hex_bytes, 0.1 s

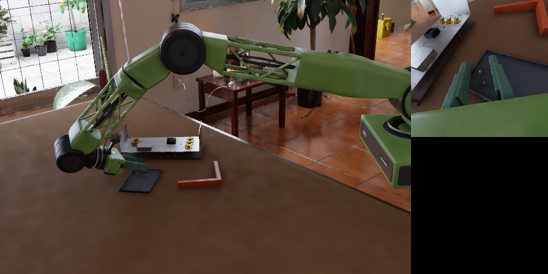R -224 695 1424, 84 38 39, 42 0 -91, 34. Base. Camera 725, -2 39 92, 100 4 0

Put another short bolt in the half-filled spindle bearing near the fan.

80C8007FB800800800AC4800800800
